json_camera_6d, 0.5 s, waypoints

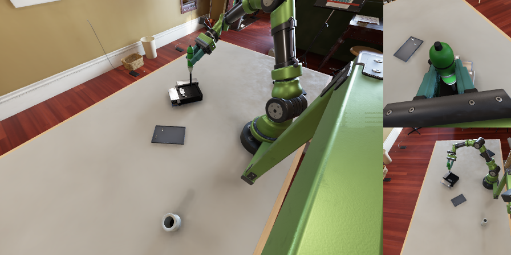R -3 -336 670, -71 68 19, -53 -69 49, 31. Camera 537, 0 -59 -81
{"arm": {"position": [-0.003, -0.336, 0.670], "rotation": [-0.467, -0.248, -0.849, -0.533, -0.687, 0.494], "gripper": 0.031}}

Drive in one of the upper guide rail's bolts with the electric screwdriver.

{"arm": {"position": [-0.027, -0.335, 0.635], "rotation": [-0.463, -0.249, -0.851, -0.532, -0.690, 0.491], "gripper": 0.000}}
